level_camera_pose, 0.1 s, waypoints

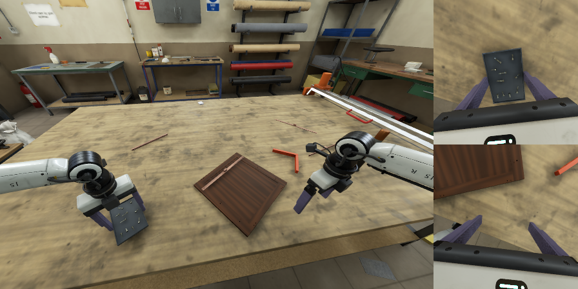R 343 484 279, 0 100 0, 91 0 42, 128. L -319 520 243, 0 100 0, 77 0 63, 96. Base. Camera 1319, 0 62 78, 100 0 0
R586621320500600500591500542128 L420630311500600500577500563096 B500500500

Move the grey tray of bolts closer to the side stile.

L432630300500600500576500565086
